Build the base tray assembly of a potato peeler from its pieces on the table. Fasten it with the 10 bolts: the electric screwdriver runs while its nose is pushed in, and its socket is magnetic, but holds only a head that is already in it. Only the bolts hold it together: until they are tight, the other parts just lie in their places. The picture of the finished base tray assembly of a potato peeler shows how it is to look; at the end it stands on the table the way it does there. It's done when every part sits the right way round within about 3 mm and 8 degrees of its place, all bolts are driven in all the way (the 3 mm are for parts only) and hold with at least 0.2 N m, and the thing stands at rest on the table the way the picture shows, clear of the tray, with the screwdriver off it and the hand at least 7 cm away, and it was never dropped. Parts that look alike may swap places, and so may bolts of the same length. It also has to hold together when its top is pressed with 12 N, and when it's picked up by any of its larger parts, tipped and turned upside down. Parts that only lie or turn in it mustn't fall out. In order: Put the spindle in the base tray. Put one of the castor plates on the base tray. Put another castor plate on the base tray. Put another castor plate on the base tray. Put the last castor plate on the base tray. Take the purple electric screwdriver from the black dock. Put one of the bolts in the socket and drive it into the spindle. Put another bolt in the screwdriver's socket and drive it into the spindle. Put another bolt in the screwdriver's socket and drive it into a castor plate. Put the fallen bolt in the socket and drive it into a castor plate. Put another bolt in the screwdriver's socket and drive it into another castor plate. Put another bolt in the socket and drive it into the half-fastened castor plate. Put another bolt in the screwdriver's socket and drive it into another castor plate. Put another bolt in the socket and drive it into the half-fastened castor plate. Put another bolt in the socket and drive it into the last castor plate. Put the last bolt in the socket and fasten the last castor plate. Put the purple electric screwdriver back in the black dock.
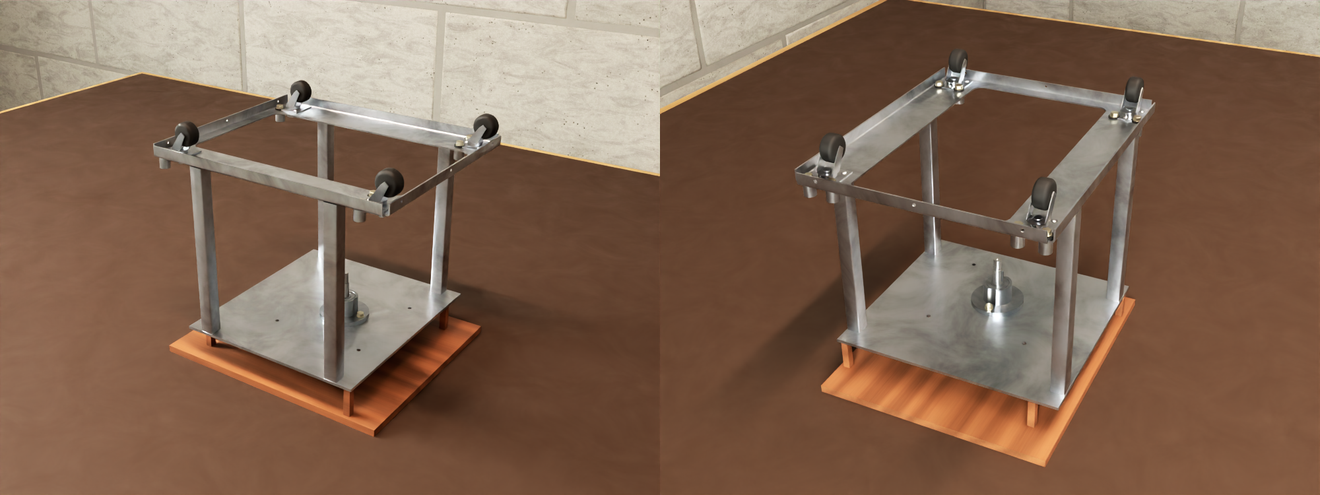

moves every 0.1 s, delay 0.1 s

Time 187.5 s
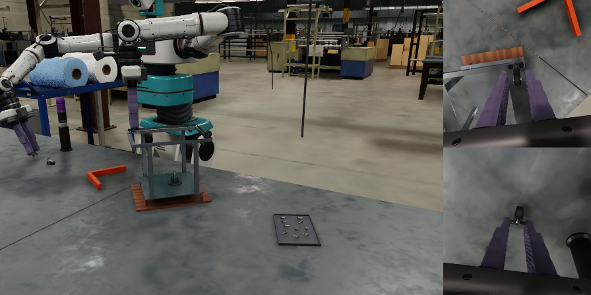C517 R324606596538592490527499596023e318510668 L441563522500600499470501595026e511491548

R498461501502500505500e499467505 L491480505
R498457502503500508500 L484485510
R498455502502500508500 L476490515
R499455502503500508500 L471493519500500500505
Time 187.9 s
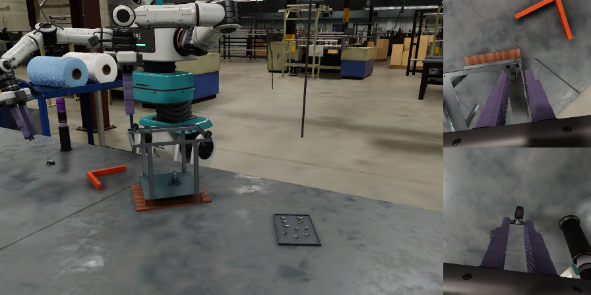C517 R324590596531595492527499596023e317498670 L436555524500600499470501595031e508487547

R499453501503500508500 L467491520
R500452501503500508500 L467492520500500500504
R500452502503500508500e512469502 L467494520
R500453502503500508500 L469495518e472491503
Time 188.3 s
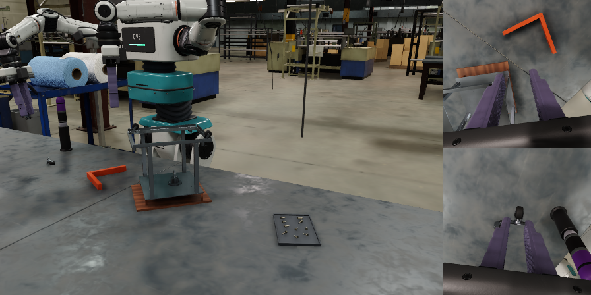C517 R323570597518598495528499596023e319484672 L423552532501600499470501595040e496483545

R500455501503500508500 L472494516
R500460501502499507500 L477493512500500501504
R499469502502500506500 L485497509
R499479502501500504500 L491499505
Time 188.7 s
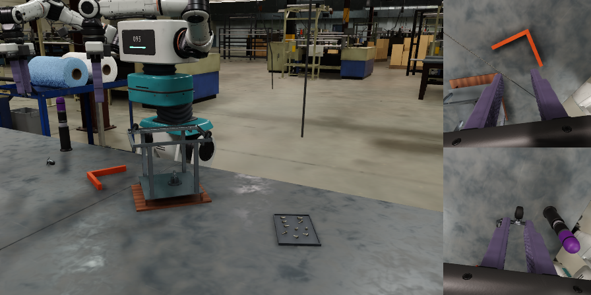C517 R323550598506600499528500596023e325473673 L410549540501600499470501595044e484479546

R500487500501500503500 L494499503
R500492500 L496499502
R500496500
R500498500 L500500501
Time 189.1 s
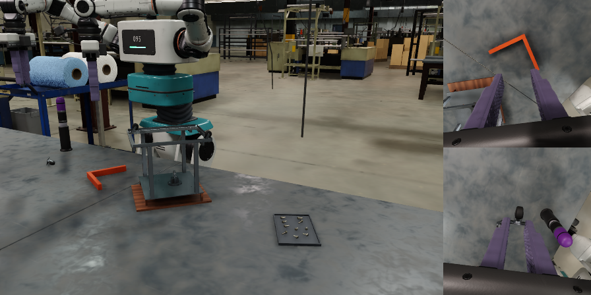C517 R323543598501600500528500596023e327469673 L407549541500600499470501595044e482479546

hold
L500499500
hold
hold
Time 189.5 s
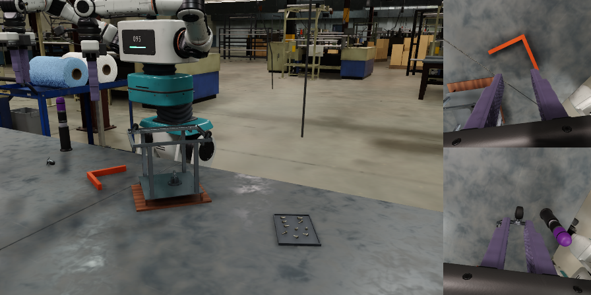C517 R323542598501600500528500596023e327469673 L407549541500600499470501595044e482479546

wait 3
L499500500 B500500498
R498500504 L496500501 B500500490
R494500510500502500500 L490500504500502500500 B500500478
R491500517500504500500 L483500507500504500500 B500500466
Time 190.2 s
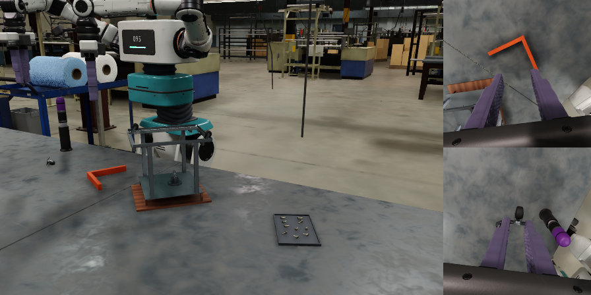C517 R322543600501600500529499596023e327469675 L405549542500600499471501596044e480479546

R490500521500505500500 L480500508500505500500 B500500456
R491500522500505500500 L481500509500505500500 B500500446
R493500521500504500500 L483500509499504500500 B500500438
R495500519500504500500 L484500509499504500500 B500500432
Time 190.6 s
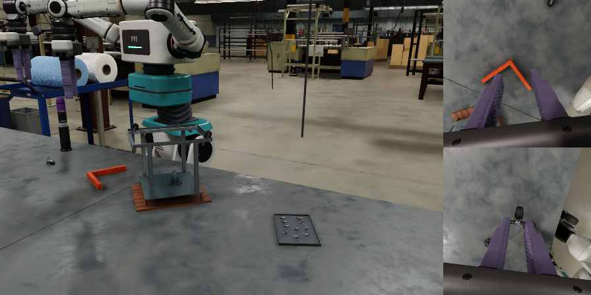C517 R311543626501600500548500588023e328469699 L381549552500600500491500600044e456479544

R497500515501503500500 L487500509500503500500 B500500428
R499499511501502500500e503497508 L492500507500502500500 B500500426
R500499508 L495500504500502501500 B500500426
R500500504500501500500 L498500502 B500500427
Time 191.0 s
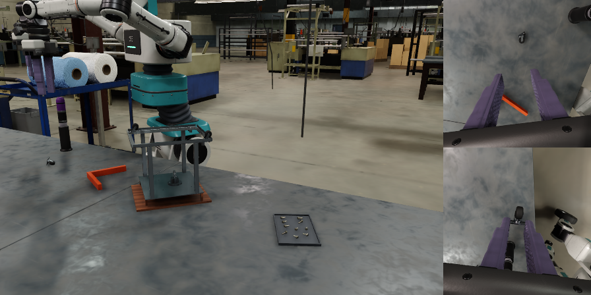C517 R305543663501600500569500572023e340469730 L353549574501600499518501598044e423479548

R500500500 L500500500 B501500430
R500500495500499500500 L503500497500499500500 B501500436
R499500490501498500500 L505500492500498500500 B500500444
R498499486501497500500 L507500488500497500500 B500500453
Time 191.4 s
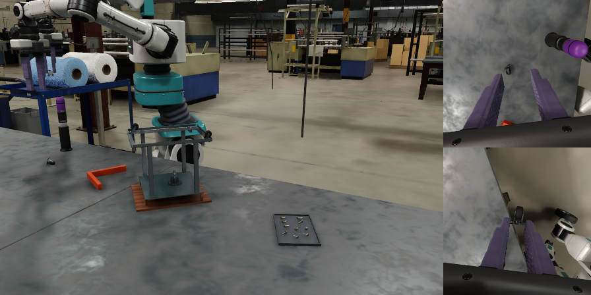C517 R308543694500600499583500555023e356469751 L335549596500600499539501592044e398479555

R497499483500497500500 L508500486500496500500 B500500463
R495501481500496500500 L509500484500496500500 B500500474
R494500479500495500500 L510500482500496500500 B500500485
R495499477500495500500 L511500481500495500500e515498485 B498500492
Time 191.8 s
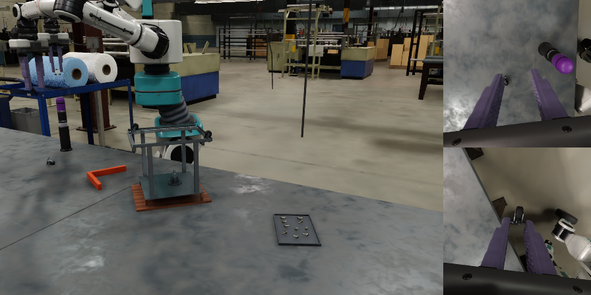C517 R310543703501600500587499549023e363468755 L330549603500600499545501589044e389479557

R496500483500497501500 L508500486501496500500 B489500487
R500500498500500501500 L501499499500500500500 B477501473
R505499517499503501500 L495498515499503500500 B465501458
R509499528499505501500 L492498524499505500500 B456502445
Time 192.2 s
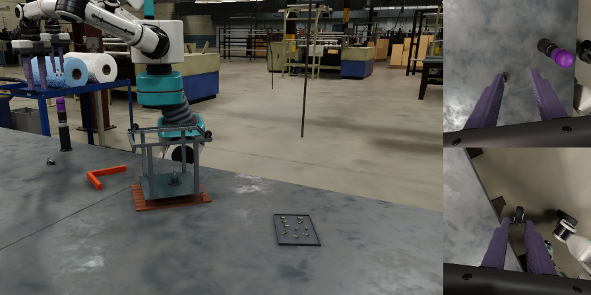C517 R315543704501600501587499549023e370468755 L334549604500600500546500589044e392479556

R511499528499505500500 L492499525500505501500 B450503437
R510499521500505499500 L494500520500505501500 B446503432
R508499513 L496500513 B445503432
R504499506501501500500 L499500507 B448503435
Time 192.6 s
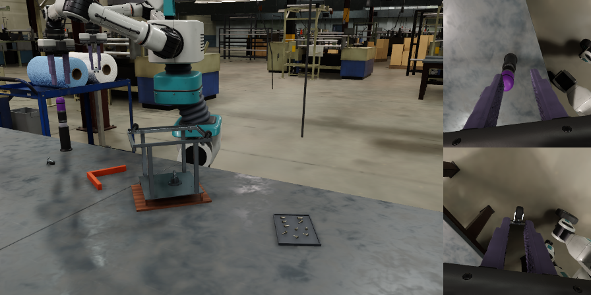C517 R351543740500600499597500524023e416469777 L344549638500600499567501574044e389479579

R499500498 L500500498 B454503442
R493500490501499499500 L499501489501499500500 B462503452
R488501485500497499500 L499501482501497500500 B473502465
R483501481500495500500 L499501477501495500500 B485500480
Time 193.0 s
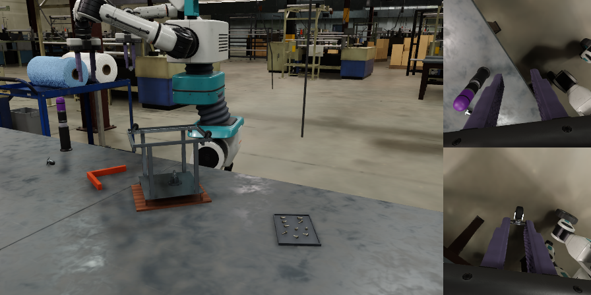C517 R387542757500600499600500506023e457469782 L362548658499600499580501560044e395479591

R479501478500494500500 L499501474500494499500 B494500495
R478501476500493499500e478497480 L500501471500494499500e509498476 B492500510
R479500474500493500500 L502501469500494500500 B483499524
R484498473501494501500 L506499469500494500500 B471499536
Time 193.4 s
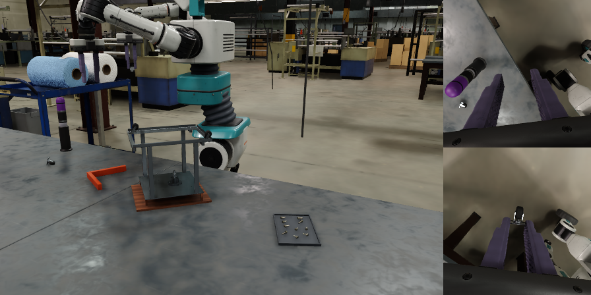C517 R386543749501600499599499513023e456468774 L367549649500600499576501565044e402479582

R487497474500494502500 L508498472500494500500 B461498547
R487499476500495501500 L506499475500494500500 B453498557
R489499478500496501500 L506499478500495500500 B447497565
R493500481500496501500 L507499481500496500500 B444497570
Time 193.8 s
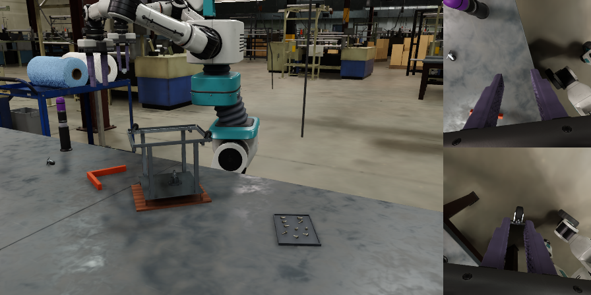C517 R386543712501600500593499538023e450469748 L394549611500600500556500583044e449480550

R496499486500497501500 L507499486499497500500 B442496572
R498500491500498500500 L504500493 B442496572
L502500498 B444496570
R500500503 L499500502 B449496565
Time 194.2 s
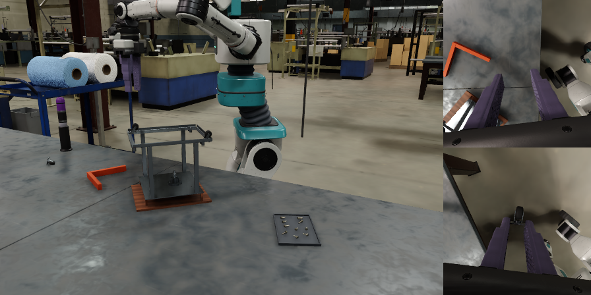C517 R403542676501600500579499561023e456470727 L437549580500600499532501595044e504481536

R500500508499501500500 L496500507500501500500 B455497557
R499501514499503500500 L491500511500502500500 B462498548
R499501519499504500500 L488500513500504499500 B471499537
R499501522500504500500 L485500516500505499500 B482500524
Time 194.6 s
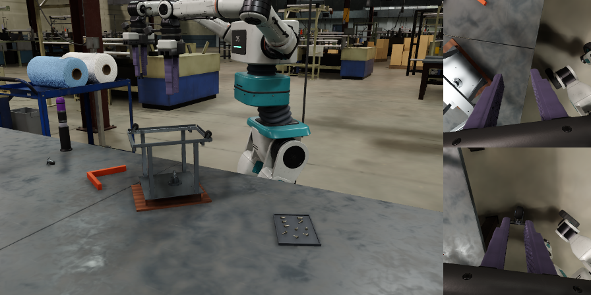C517 R420542662500600500570500571023e463470722 L466548571499600500519501598044e532481536

R498501526500505500500 L482501518500505500500 B492500511
R498501525500505499500 L482501517500504500500 B503500508
R499501515500503499500 L490501511499503500500 B516500517
R499501497501500499500 L501501497500500500500 B528501532
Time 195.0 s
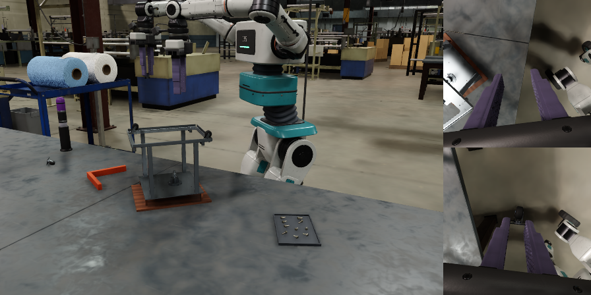C517 R423542666500600499572501570023e462469727 L467548575500600499521501598044e533480540

R498501480501496499500 L510502485501496500500e514499493 B538502546
R500500473501494500500 L516502482501495500500 B546503556
R502500476500495501500 L517500486500495500500 B552503564
R503501481500496501500 L514500490500496500500 B556503569
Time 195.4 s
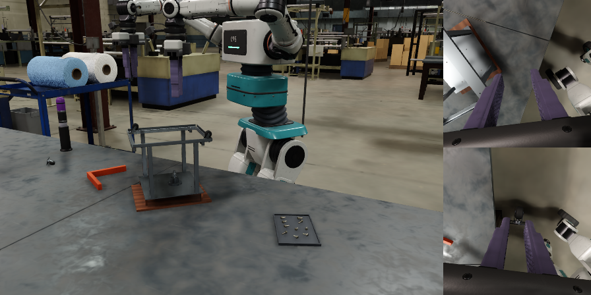C517 R410542637501600500559499581023e443470703 L470549554500600499505501600044e541480530

R502500486500497500500 L510500493500497499500 B557504571
R502500492 L507500496500498499500 B556504569
R501500499 L503500500 B552503564
R499499505499501501500 L496499503500501500500 B545502555
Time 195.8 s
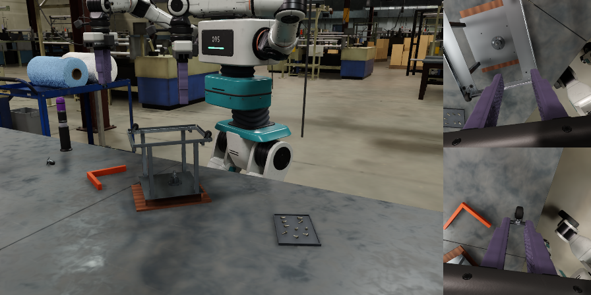C517 R399543588501600501536499593023e415470661 L478549524500600499478501598044e553481517

R495499512499503500500 L489499505500503500500 B536502544
R493499517499504500500e496495515 L485499505500504500500 B525501532
R490499521500505500500 L481499506500505500500 B514501518
R489499524500505500500 L478499509499506500500
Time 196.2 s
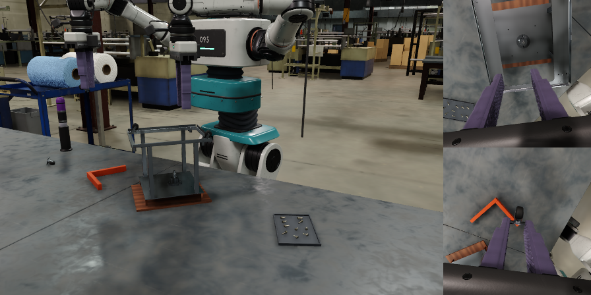C517 R393543562501600500526500597023e399469637 L478549507500600500468500595044e552480510

R489500524500505500500 L478499509499505500500
R491499518500504500500 L483499507500503500500
R495500509 L491501503500502501500
R499500503 L497501500
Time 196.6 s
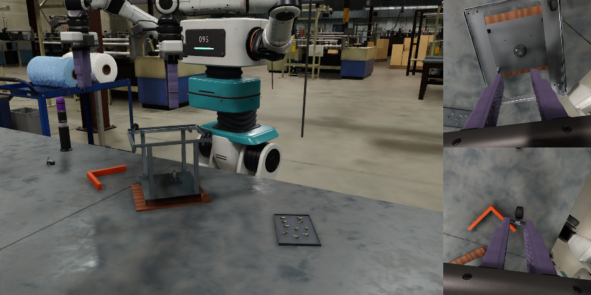C517 R389542570501600500532500595023e397469644 L471548510501600499474501596044e545479511

hold
R500499501500501500500 L500499500500500500500
hold
hold
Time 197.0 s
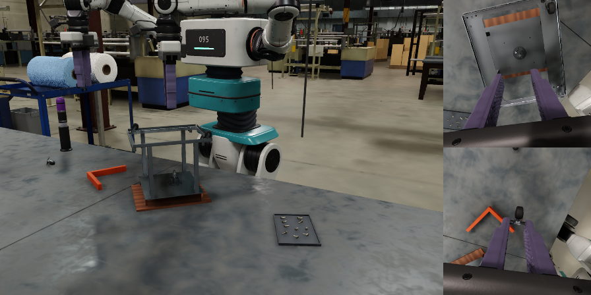C517 R389542571501600500533499594023e397468645 L470548510500600499475501597044e545479511

R500500499
R500500500
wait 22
R501500499500499500500 L500499500500499500500
R504499497499496499500 L500498501501496501500
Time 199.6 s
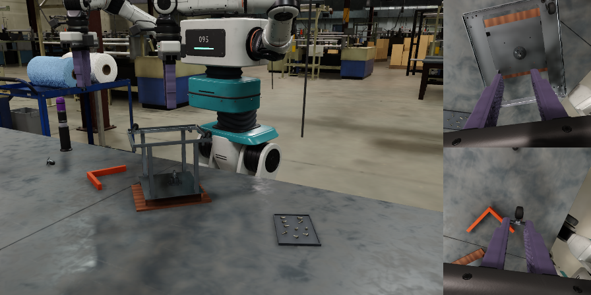C517 R389542571501600500533499594023e397468645 L470548510500600499475501597044e545479510

R509499494497490498500 L501496502503491502503
R516499490495483496500 L501494502505484504500
R522499485493475495500 L501491503507477505495
R529500481490468494500 L502489504509471505500
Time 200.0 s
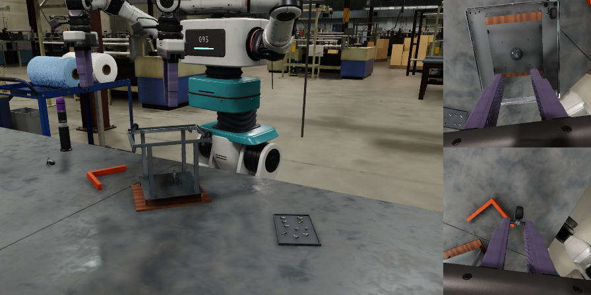C517 R393542568504600496518503598023e396470645 L470547510496600503461496592046e547480510

R534499478488464494500 L502487504511467506489
R537499477486462494500 L501485504513465506500
R538498477484461495500 L502484503514465504489e522500502
R537498478482462497500 L502485504515465503500
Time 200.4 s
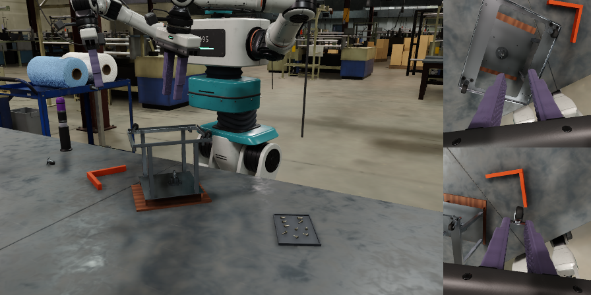C517 R409542558520597484459523588023e393477644 L471540512481597516420475554032e559481510

R536497478481462498500 L501486504517466502497
R536496478479463499500e495516495 L502486504519467501500
R536496477478464500500 L501485503519467500497
R536496478476465501500 L502485504520468499500
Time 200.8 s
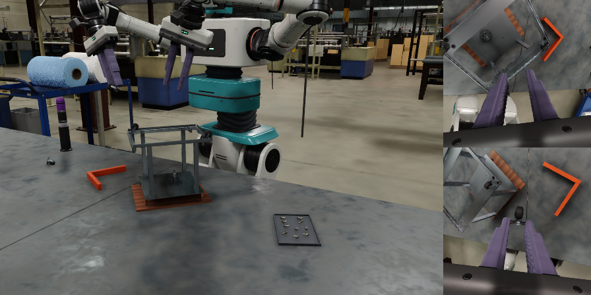C517 R425540548535589471421545542023e391484641 L472534514467590528406466499026e568483511

R537497478474466502500 L502485504522469498500
R536497476473467504500 L502485504524470497500e516503504
R536497476472469505500 L501484503523472497500
R536496477471470506500 L502485503521476497500
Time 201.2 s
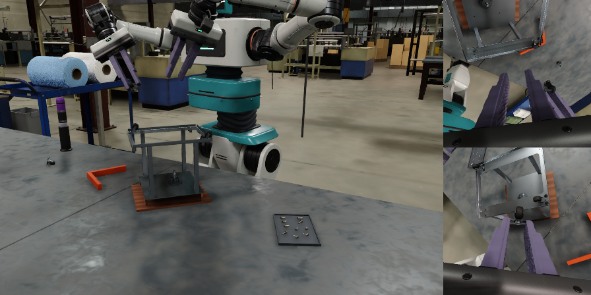C517 R440539539548579462412546486023e390492638 L472528516455581537416476451026e574484513

R534496478470472507500 L501489504519480497500
R531496480472476506500 L499496504514485497500
R525497484476481505500 L496502505509491498500
R519497489482486504500 L493507507505496500500
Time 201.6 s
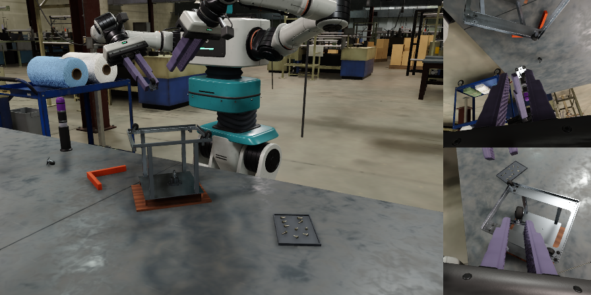C517 R456537529561563452429517432023e391505631 L472523518445572543437498422026e579486514

R513498492488491503500 L492510507502498500500
R508499495493494502500 L494508504
R505500497496496501500e501500497 L496504502
R502500498498498500500 L498503502
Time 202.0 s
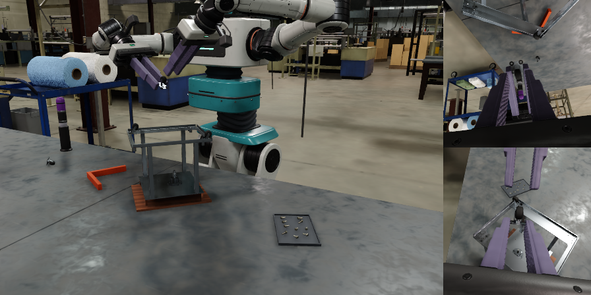C517 R461536526564558450438502422023e392508629 L469526520444571543439501420026e578487513

hold
R500500500499500500500
hold
hold
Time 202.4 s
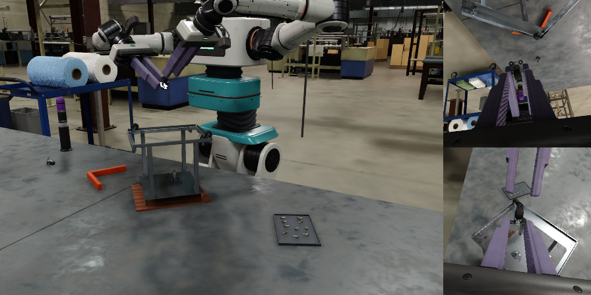C517 R462536525565557450439500421023e392508629 L469527520444571543439501421026e578487513

hold
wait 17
L498502502499499499500
L496505504
L494507506499499499500
